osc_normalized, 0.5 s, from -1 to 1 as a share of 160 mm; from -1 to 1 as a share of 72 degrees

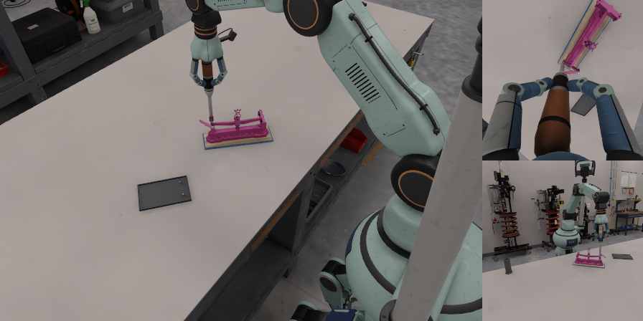R 614 -92 221, 4 -1 -100, -73 68 -4, 22, tips 0 -25 145, 14 7 143, -14 6 144. Base. Camera -20 567 836, 42 -54 -73, -79 -61 -1

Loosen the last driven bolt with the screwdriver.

[0.000, 0.000, 0.062, 0.000, 0.000, 0.000, 0.90, 0.000, 0.000, 0.000, 0.000, 0.000, 0.000, 0.000, 0.000, 0.000, 0.000, 0.000, 0.000]
